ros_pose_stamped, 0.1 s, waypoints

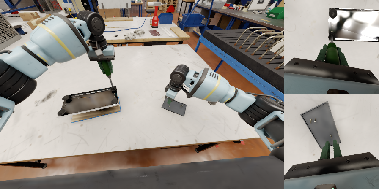R 537 -206 59, 0 0 -100, -78 62 0, 12. L 633 145 236, 0 -1 -100, 0 100 -1, 31. Base. Camera 195 -6 537, 65 -5 -76, -8 -100 0
right_pose: {position: {x: 0.5371, y: -0.2059, z: 0.0594}, orientation: {x: -0.435, y: 0.900, z: 0.000, w: 0.001}}
right_gripper: {position: 0.0120}
left_pose: {position: {x: 0.6334, y: 0.1448, z: 0.2362}, orientation: {x: 0.002, y: -1.000, z: 0.003, w: 0.000}}
left_gripper: {position: 0.0306}
base: {forward: 0.0000, left: 0.0000, turn_left: 0.000}

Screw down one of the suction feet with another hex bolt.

right_pose: {position: {x: 0.5370, y: -0.2053, z: 0.0599}, orientation: {x: -0.432, y: 0.902, z: 0.005, w: -0.001}}
left_pose: {position: {x: 0.6314, y: 0.1449, z: 0.2372}, orientation: {x: 0.002, y: -1.000, z: -0.004, w: 0.000}}
left_gripper: {position: 0.0010}
base: {forward: -0.0001, left: -0.0001, turn_left: 0.000}
